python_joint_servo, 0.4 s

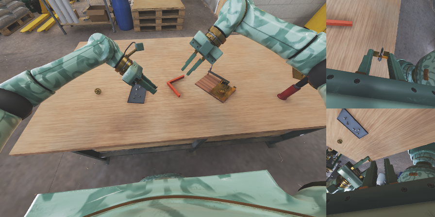R joints 95 43 -77 86 -89 98 43, 528 -133 226, -20 61 -76, -55 -72 -43, 17. L joints 83 31 -72 92 135 -82 -5, 491 9 174, -24 -69 -68, -94 -1 35, 33. Torso joints 250. Base. Camera 173 -6 511, 54 -5 -84, -9 -100 0
right.servo_j([1.659, 0.742, -1.342, 1.502, -1.548, 1.704, 0.746])
right.gripper.move(0.017)
left.servo_j([1.441, 0.538, -1.263, 1.598, 2.363, -1.435, -0.085])
left.gripper.move(0.033)
torso.move(0.250)
base.move(0.000, 0.000, 0.000)

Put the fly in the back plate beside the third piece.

right.servo_j([1.565, 0.659, -1.261, 1.558, -1.483, 1.564, 0.532])
left.servo_j([1.430, 0.523, -1.247, 1.588, 2.364, -1.420, -0.106])
left.gripper.move(0.023)
